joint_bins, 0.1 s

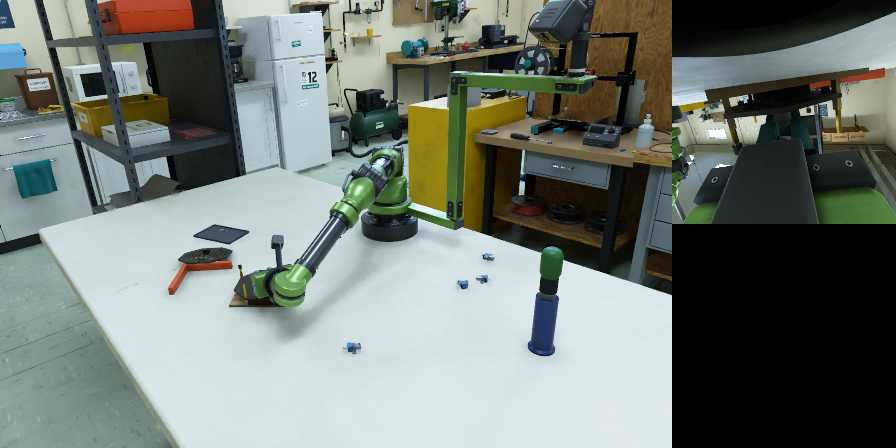R joints -40 79 -35 50 -65 126 -99, 467 51 49, -25 -92 -31, 97 -26 -1, 20. Camera 946 965 590, -56 -73 -38, -77 63 -6

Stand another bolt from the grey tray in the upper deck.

132 112 138 142 143 106 142 55
